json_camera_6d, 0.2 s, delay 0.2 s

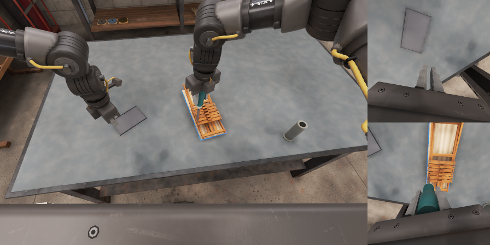R 63 -90 648, -1 52 86, 84 -46 28, 34. L -263 -3 640, 0 53 85, 71 59 -38, 9. Base. Head 0 58. Camera 695, 0 -53 -85
{"right": {"position": [0.063, -0.090, 0.648], "rotation": [-0.543, -0.720, 0.432, 0.840, -0.462, 0.285], "gripper": 0.034}, "left": {"position": [-0.263, -0.003, 0.640], "rotation": [0.702, -0.605, 0.375, 0.712, 0.594, -0.375], "gripper": 0.009}, "base": [0.000, 0.000, 0.000], "head": [-0.002, 1.012]}

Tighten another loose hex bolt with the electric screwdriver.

{"right": {"position": [0.062, -0.091, 0.646], "rotation": [-0.543, -0.721, 0.431, 0.840, -0.462, 0.284], "gripper": 0.000}, "left": {"position": [-0.263, -0.002, 0.640], "rotation": [0.702, -0.605, 0.375, 0.712, 0.594, -0.375], "gripper": 0.010}, "base": [0.000, 0.000, 0.000], "head": [-0.002, 1.013]}
